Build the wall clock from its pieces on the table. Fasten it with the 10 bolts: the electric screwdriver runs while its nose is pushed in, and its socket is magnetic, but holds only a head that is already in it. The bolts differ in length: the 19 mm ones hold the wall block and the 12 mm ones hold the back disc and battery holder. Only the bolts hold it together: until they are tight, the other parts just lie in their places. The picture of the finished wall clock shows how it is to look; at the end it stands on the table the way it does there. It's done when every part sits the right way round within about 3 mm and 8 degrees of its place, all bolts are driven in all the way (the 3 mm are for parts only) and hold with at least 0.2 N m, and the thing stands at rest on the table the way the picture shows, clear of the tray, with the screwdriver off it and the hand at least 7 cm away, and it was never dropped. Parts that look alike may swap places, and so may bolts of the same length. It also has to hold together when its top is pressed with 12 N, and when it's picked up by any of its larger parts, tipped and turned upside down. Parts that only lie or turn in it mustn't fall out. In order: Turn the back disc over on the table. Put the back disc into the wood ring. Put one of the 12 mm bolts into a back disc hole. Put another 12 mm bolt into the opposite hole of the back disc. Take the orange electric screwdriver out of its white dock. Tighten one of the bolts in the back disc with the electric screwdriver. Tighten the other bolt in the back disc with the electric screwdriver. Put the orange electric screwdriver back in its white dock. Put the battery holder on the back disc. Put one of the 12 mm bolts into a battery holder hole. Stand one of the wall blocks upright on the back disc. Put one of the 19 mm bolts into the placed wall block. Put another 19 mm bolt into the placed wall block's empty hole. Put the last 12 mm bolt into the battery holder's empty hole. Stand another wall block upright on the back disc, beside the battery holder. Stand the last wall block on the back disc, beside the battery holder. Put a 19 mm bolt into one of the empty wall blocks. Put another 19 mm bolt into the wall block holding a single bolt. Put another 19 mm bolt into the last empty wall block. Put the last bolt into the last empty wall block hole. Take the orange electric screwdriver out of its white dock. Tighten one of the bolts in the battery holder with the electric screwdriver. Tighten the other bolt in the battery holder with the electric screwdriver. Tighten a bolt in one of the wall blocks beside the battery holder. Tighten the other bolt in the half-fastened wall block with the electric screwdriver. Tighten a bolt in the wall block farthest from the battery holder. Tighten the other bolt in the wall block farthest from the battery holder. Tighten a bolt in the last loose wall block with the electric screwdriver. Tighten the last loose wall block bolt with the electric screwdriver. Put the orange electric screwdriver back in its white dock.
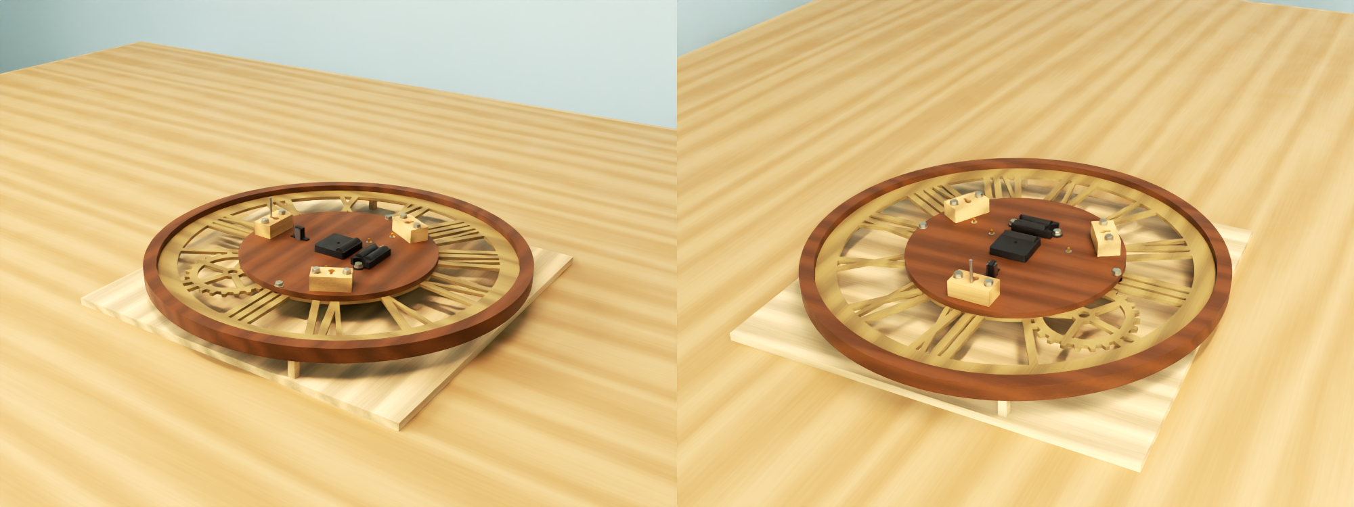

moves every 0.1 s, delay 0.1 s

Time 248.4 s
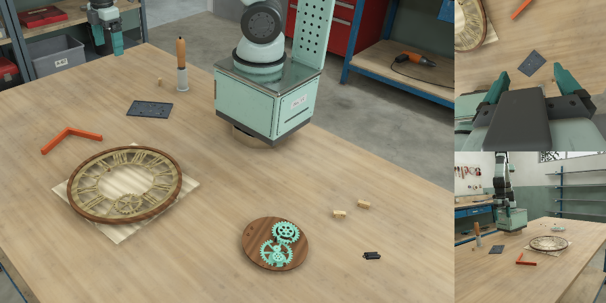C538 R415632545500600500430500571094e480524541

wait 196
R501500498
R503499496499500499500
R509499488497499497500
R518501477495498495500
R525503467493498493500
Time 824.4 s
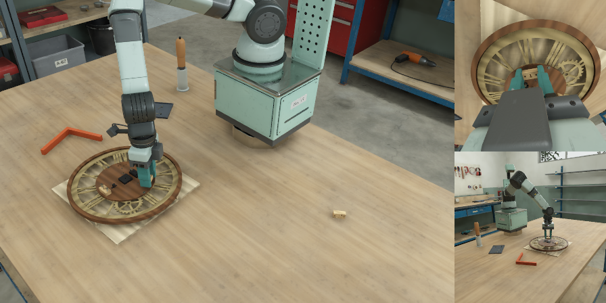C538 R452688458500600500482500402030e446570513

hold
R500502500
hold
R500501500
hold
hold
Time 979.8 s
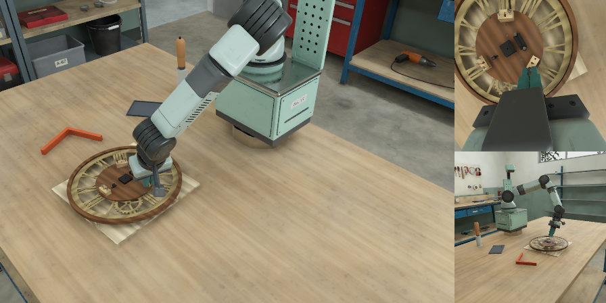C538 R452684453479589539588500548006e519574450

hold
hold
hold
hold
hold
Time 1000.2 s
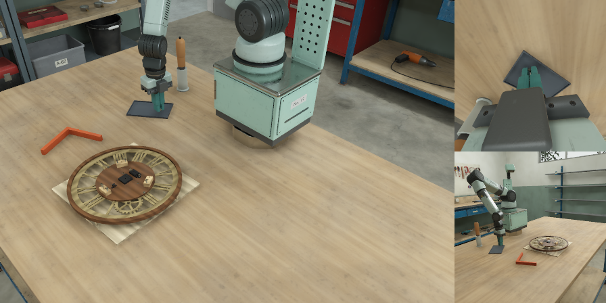C538 R446693556500600500421500439006e467563592

R501501500500518500500
R501502500500517500500
R501504501500516500500
R501506501500514500500e501509507
R500507501500510500500
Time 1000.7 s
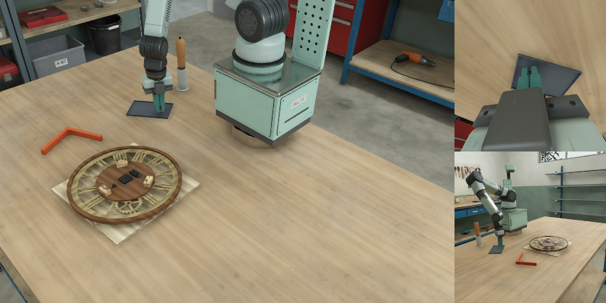C538 R447694557500600500405500467006e467565594

R500507501
R500505501500501500500
R500503500
R500502500
hold
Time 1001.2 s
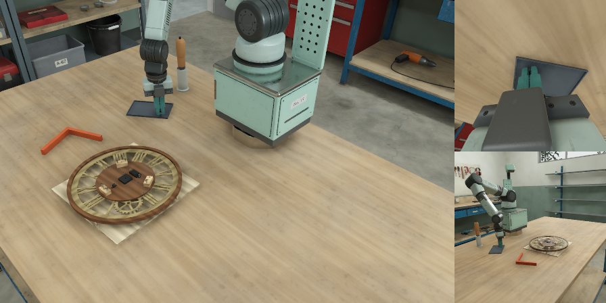C538 R447697557500600500404500473006e467569596

hold
hold
hold
hold
hold
hold
hold
hold
hold
R500500500500500500504
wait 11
R500498500
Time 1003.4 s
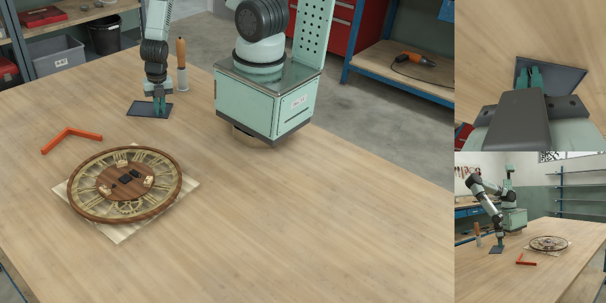C538 R447697557500600500404500473010e467569596

R500495500501500500500
R501492500
R501490500504500501500
R500490500509501502508
R500492500513500503500
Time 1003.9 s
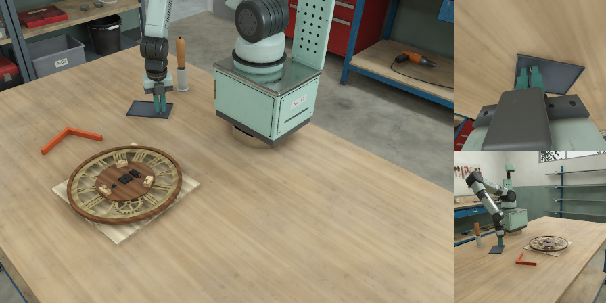C538 R447693557499600505404500474010e467566594

R501494500515500504500e485500483
R500495500516500504500
R500496500517500504500
R501496500517500504500
R501497499517500504500
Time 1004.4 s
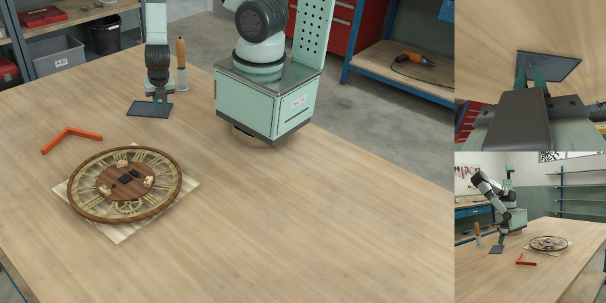C538 R448690557491594533403500474018e458566583

R500497499517500505500
R501497499517500505500e478516470
R502497500517500504500
R501498500517500504500
R500498499517500504500
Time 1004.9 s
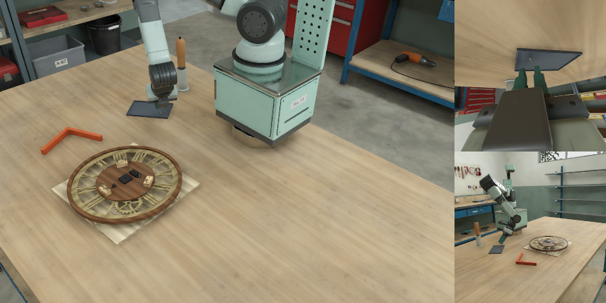C538 R448688557483578560404500473018e447573567

R501498499517500504500
R501499499515500504500
R501501499513500503500e490523476
R501502499509500502500
R501502500505500501500
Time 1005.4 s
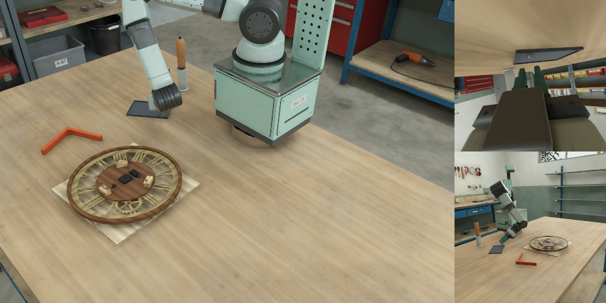C538 R448688557478557579404500473018e439585549

R500501500
hold
R500500499500500500500
hold
hold
hold
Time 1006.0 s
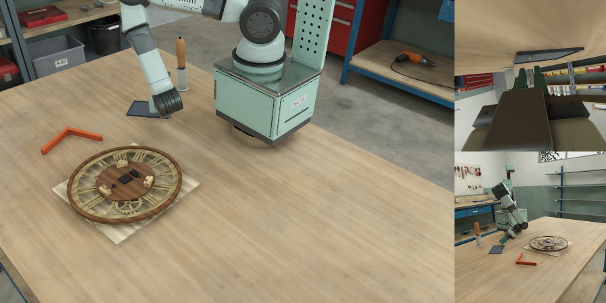C538 R449688556478555581404500473018e438587546

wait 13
R500500500500500500503
R499502500
R498504500
R497507500500499500496
R497510501500498500500
R497511501
R498509500500499500507
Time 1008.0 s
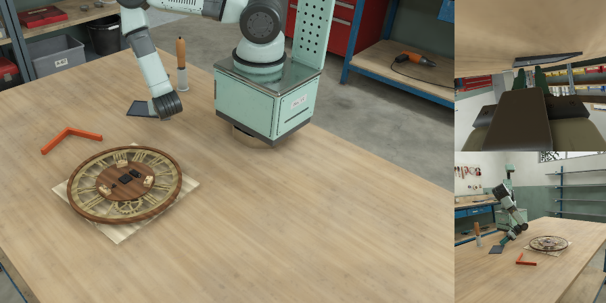C538 R448691556477555580404500472021e438590546

R499505500
R500503500
hold
hold
hold
hold
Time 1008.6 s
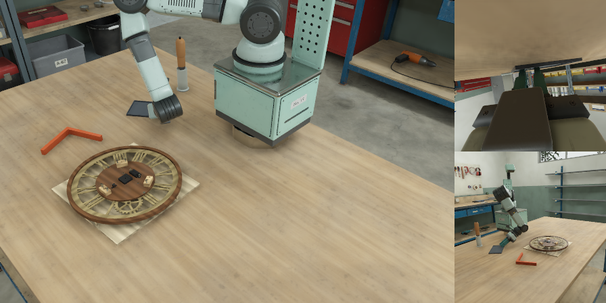C538 R447694557476554580404500471017e438592545

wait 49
R500501500500500500483
hold
hold
hold
hold
hold
hold
R501500500
R501499500
R499494499499500500500
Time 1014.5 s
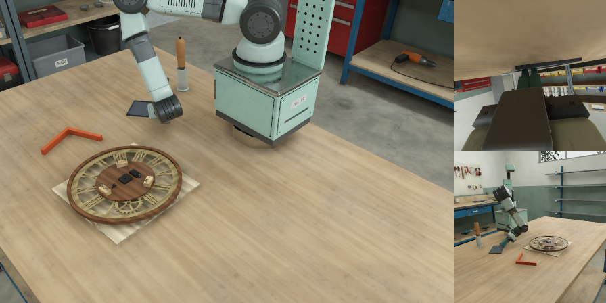C538 R447694556475554580404500471006e437592545

R497489495498500499500e502488506
R494486486494501498500
R491484476491501498500
R488485466487501497500
R487489460484502496500e507476508
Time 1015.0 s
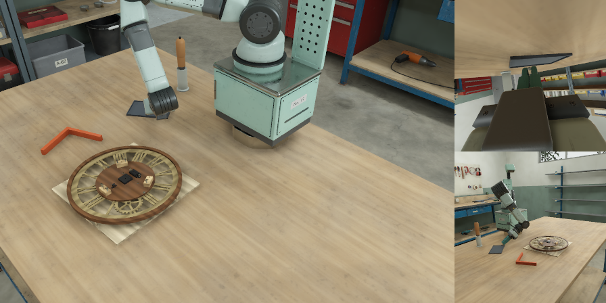C538 R445688550477561576404500472006e439584547

R488492458483502495500
R490493457483501495500
R490493458483501496500e505490510
R491493459482502496500
R493493460482502496500
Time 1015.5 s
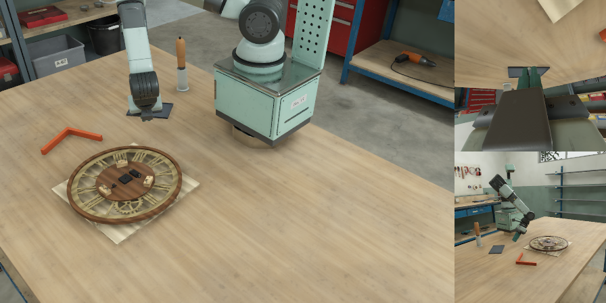C538 R439683527486583554403500474006e442574550

R496494459482502496500e503499511
R499494459483502496500
R501495460482501497500
R502495462482501497500e501507512
R504495462482502496500
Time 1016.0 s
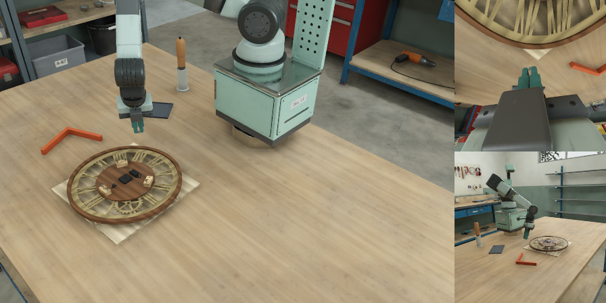C538 R438680505494597524403500478006e443573555

R505495463483502497500
R507495463482502497500e499513511
R509496464483501497500
R510497464483501497500
R512497465482502497500e498519509
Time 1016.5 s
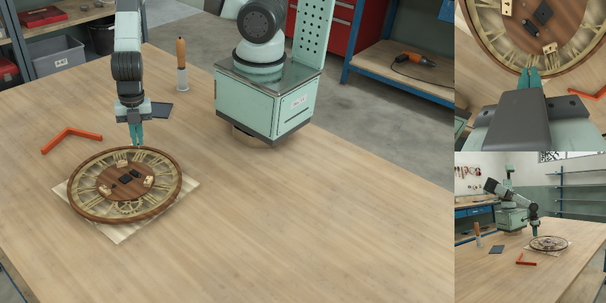C538 R442677484501600492402500481006e443579561

R514499465482502497500
R515502468483501497500e498525507
R515505471485501498500
R511509479489501499500
R508512487493501499500
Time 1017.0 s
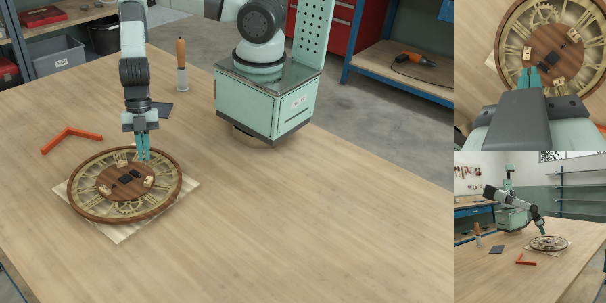C538 R450677467506592462401500484006e442590564

R504510495496500499500
R501506499
hold
hold
R500500500
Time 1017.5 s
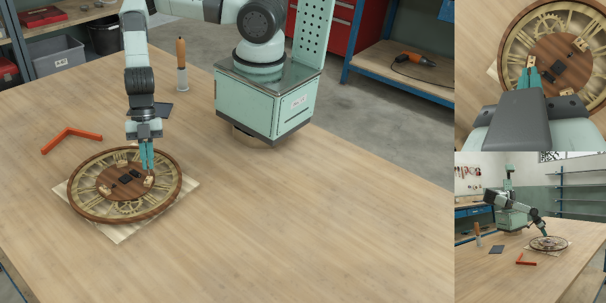C538 R452681463508589456401500484006e441596564

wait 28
R500502499
R500504499
R500505500e500507501
R500505500
R500504500
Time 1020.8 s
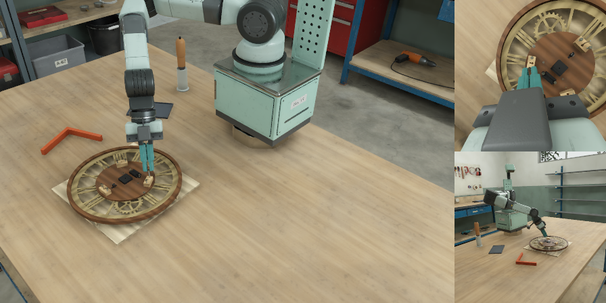C538 R452683463508589456401501484006e441597564

R500504500
R500503500
R500502500
hold
hold
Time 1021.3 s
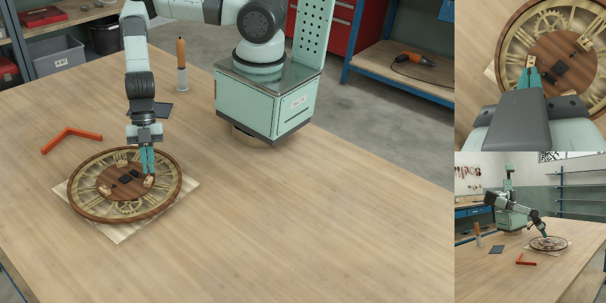C538 R452685463508589456401500484006e441599563

hold
hold
hold
hold
hold
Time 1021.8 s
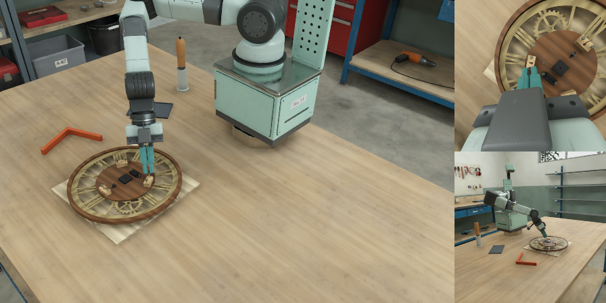C538 R452685463508589456401500484006e441599563

hold
hold
hold
hold
hold
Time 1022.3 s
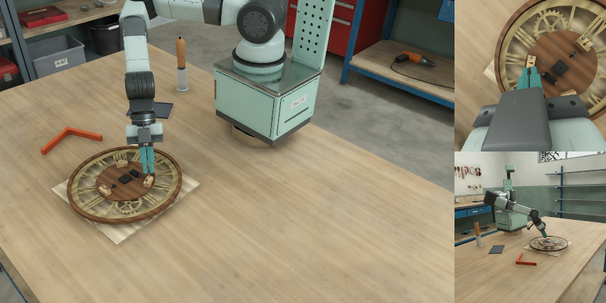C538 R452684463508589456401500484006e441599563

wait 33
R500501500
R500502500
R500504499
R500505499
R500504500
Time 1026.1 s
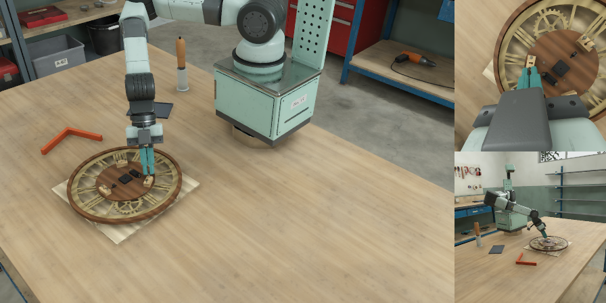C538 R452686463508589456401501484006e441600563

R500502500500500500515
R500501500500500500504
hold
hold
hold
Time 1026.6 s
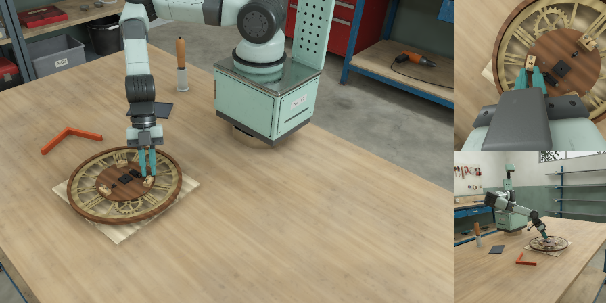C538 R452687463508589456401500484010e440600563

hold
hold
hold
hold
hold
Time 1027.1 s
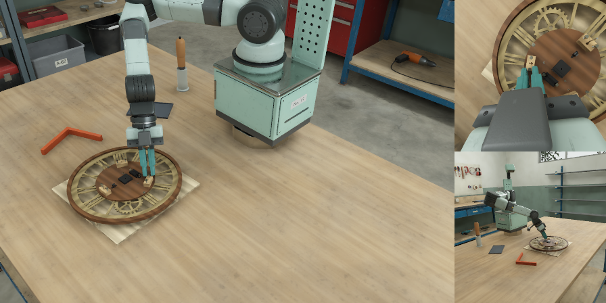C538 R452687463508589456401500484010e440600563

hold
hold
hold
hold
hold
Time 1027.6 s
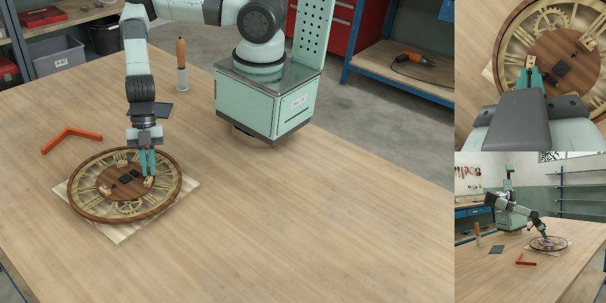C538 R452687463508589456401500484010e440600563

hold
hold
R500498500
R500495501
R500490503
R500485510503502498500
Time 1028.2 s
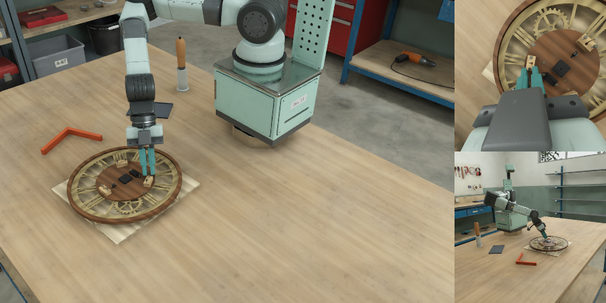C538 R452686463508589456401500484010e441600563

R499482521506503497540e506479512
R499483533509504495540
R500487542511506494540
R499491548512508493531e514479523
R500494550512509492500
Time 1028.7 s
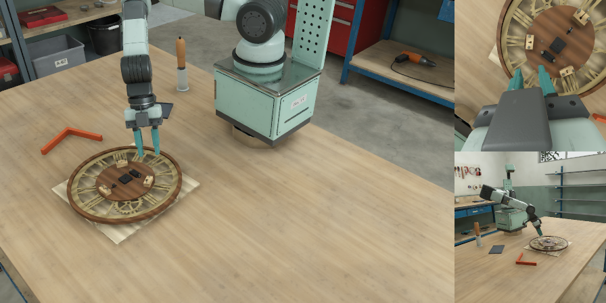C538 R451677477511594467401508491041e444588571

R500495553513510492500
R501494553512510493500e518483524
R501493552511512493500
R501492552511513493500
R502491551511513494500e523483522
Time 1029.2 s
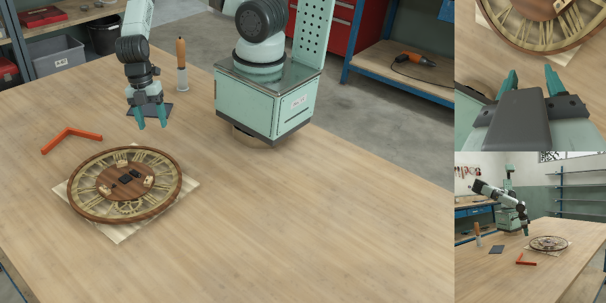C538 R451673505519597485403521514058e454578585

R503490549510514495500
R504489546509515495500
R504488546508516495500
R504488544507516496500e528484518
R504487543507517497500
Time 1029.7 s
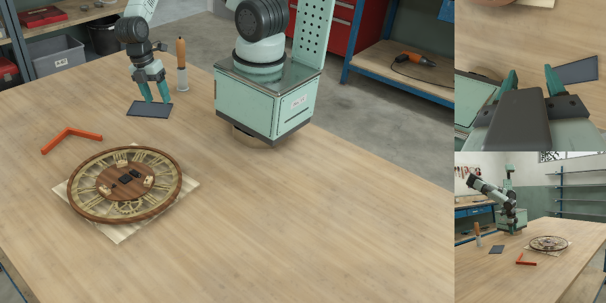C538 R452668532525597496414525544058e468567596

R504485541507517498500
R504484540507517498500e530482511
R505484538506518498500
R505485536505518499500
R505485535505517501500
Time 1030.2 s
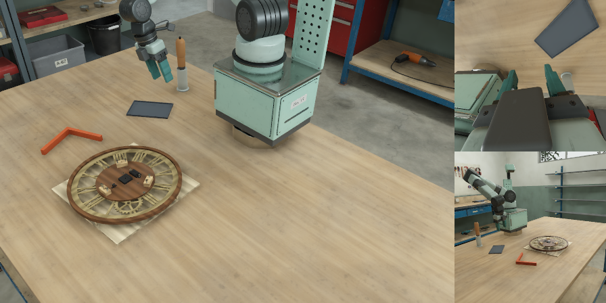C538 R453660554528596498434521572058e484558604

R505486534504517501500
R506486532504517502500e530486504
R507485531504518502500
R508485530504518503500
R508485528504517504500
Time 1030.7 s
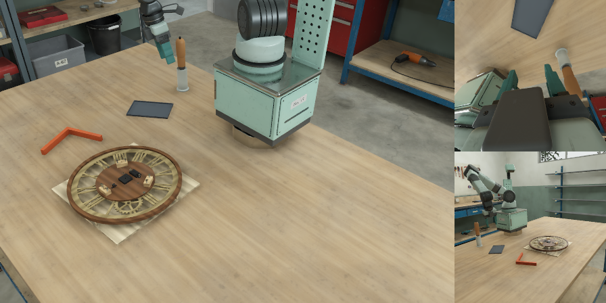C538 R456651572525597497461513591058e501549606

R507486527504517504500e529486496
R506487526503517504500
R506487525503517505500
R506487525503517506500
R507489525503517507500
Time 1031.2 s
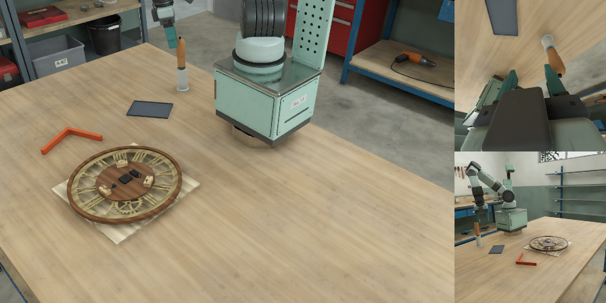C538 R459644587515599496492505600058e516541604

R508492525504517507500e525491492
R508498522503515506500
R506504518502512506500
R505507513502509504500
R503506507502505502500
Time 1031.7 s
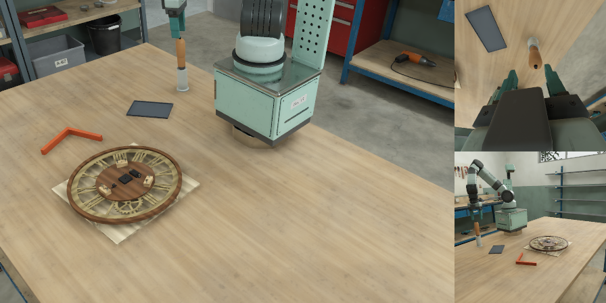C538 R462641599502600499521501598058e528536600

R501503504501502501500
R500501501
hold
R500500500
hold
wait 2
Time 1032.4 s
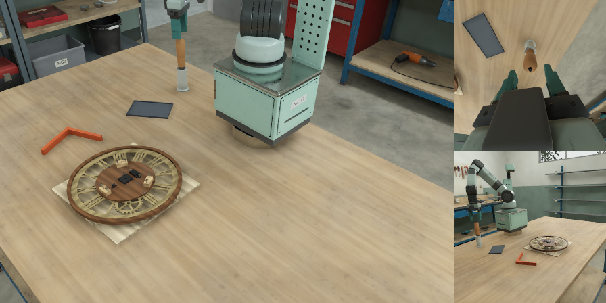C538 R463643601500600500526500597058e529536600

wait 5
R500503500
R500507500
R499516500
R499525501
R499531500e487517516
R499533500
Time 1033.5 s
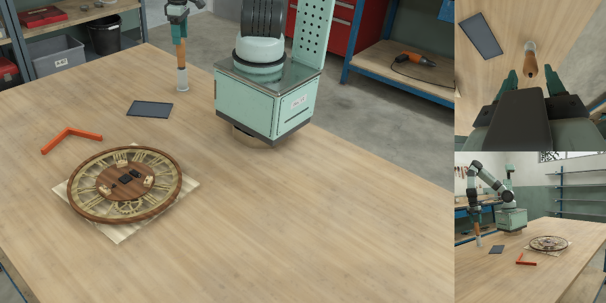C538 R463650602500600500526500597058e526539603

R499529500
R499522500
R500517500
R500512500
R500507499
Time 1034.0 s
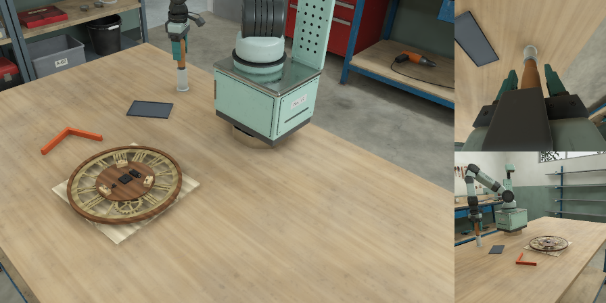C538 R463664602500600500526500597058e519547609

R500504500e501504503
hold
hold
R500501500500500500460
R500501500500500500460
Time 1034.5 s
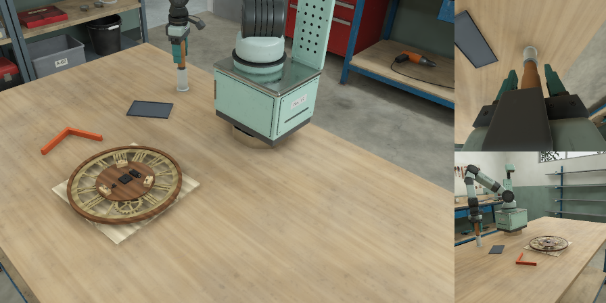C538 R462666602500600500526500597058e518548610

R500501500500500500460
R500501500500500500460
R500501500500500500465
hold
hold
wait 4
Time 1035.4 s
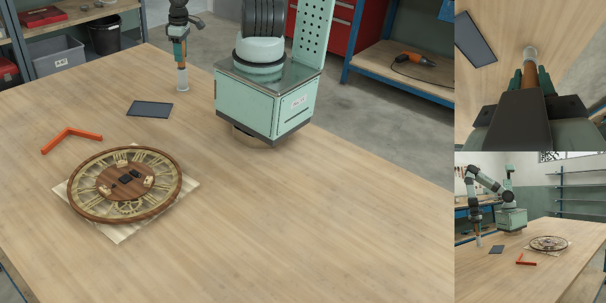C538 R462666602500600500526500597034e518548610

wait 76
R500500500
R500498500
R501493500
R501486500
R500477500
R500471500e514485489
R500465499
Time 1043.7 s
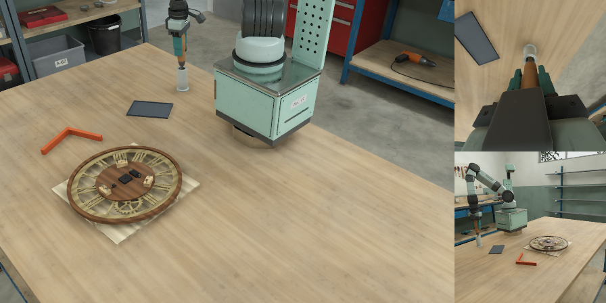C538 R463659602500600500526500597034e521544607

R500460498500501500500
R499461493e513480481
R497466486500502500500
R494473474500504500500
R492480464500506500500
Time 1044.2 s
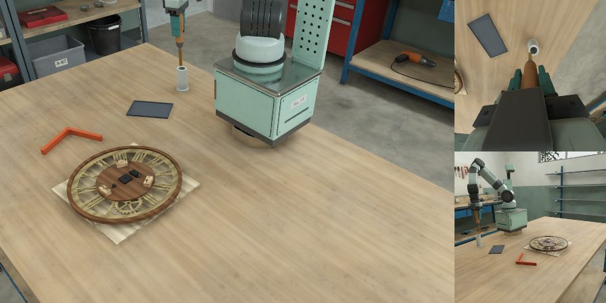C538 R462639597500600500528500596034e528534598

R490487457500507500500e487484479
R490493455499507500500
R489494453499507500500
R489494453500507500500
R490496453500507500500e480490479
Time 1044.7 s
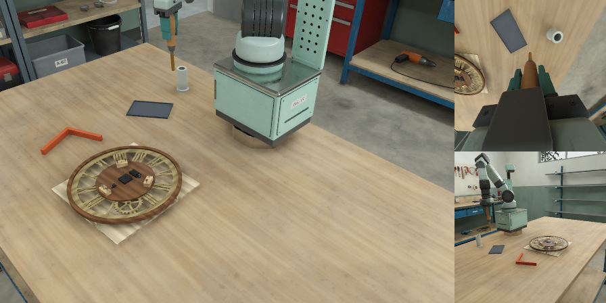C538 R457634573500600500541500591034e521525585

R492498453499508500500
R492499452499508500500
R490499451500507500500
R490500452500507501500e477496480
R491500452499507501500
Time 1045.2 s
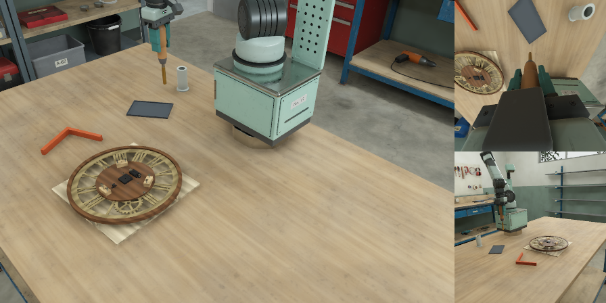C538 R453633546500600501553499585034e510520572

R491501454499507500500
R489502452500508500500
R490503453500507500500e470505482
R490504453500507500500
R490506454499507500500
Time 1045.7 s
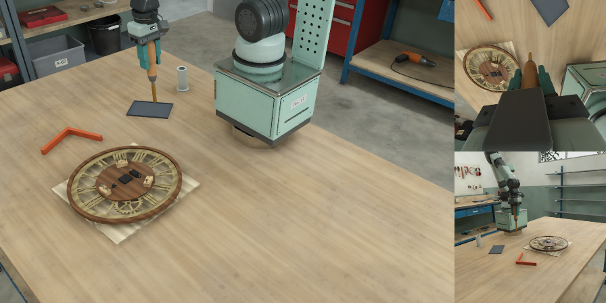C538 R449634520500600501564499577034e495520561

R490507454499507500500
R490507455500507501500e470511478
R491508453500507501500
R491511454499507500500
R490514455499507500500
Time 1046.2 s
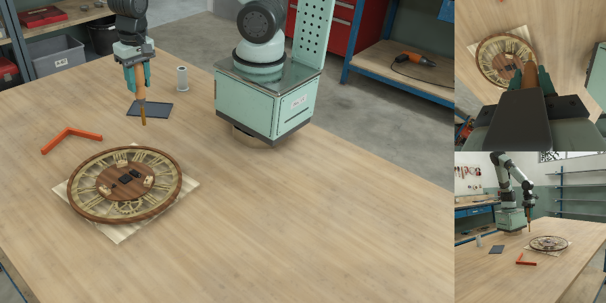C538 R444639495500600500574500567034e479526548

R490518459500506500500
R491522462500506500500e473522471
R493525469500505501500
R495524477499504501500
R497518486
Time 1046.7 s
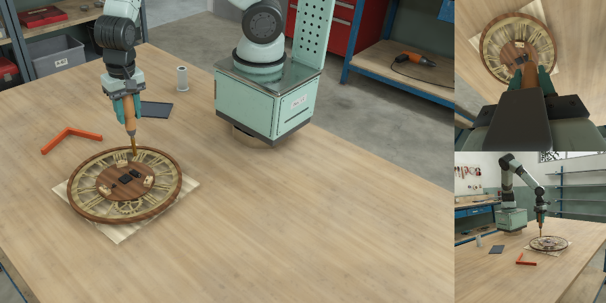C538 R440651475500600501581500558034e465536531

R499509494
R500503498500500500500
hold
R500499500
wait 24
R496501498
